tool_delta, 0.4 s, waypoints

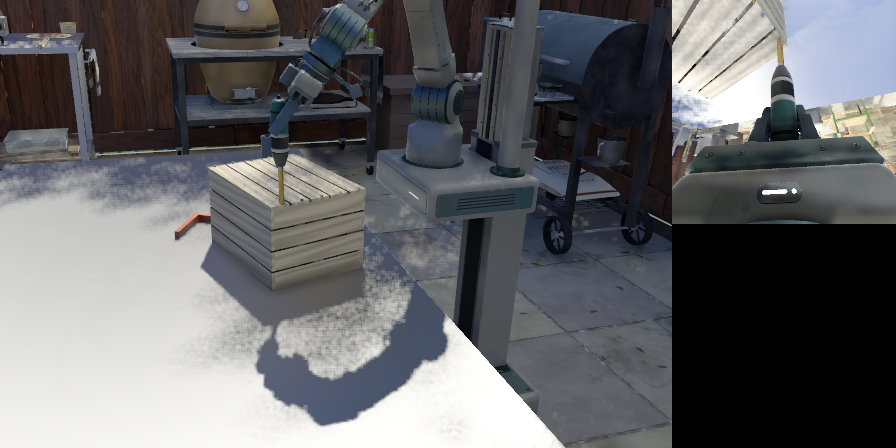R -109 312 1271, -57 82 -5, 7 -1 -100, 34. Base. Camera 662, 1 37 93, 100 -2 0

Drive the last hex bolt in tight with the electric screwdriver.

R502500506500500500466 B500500500
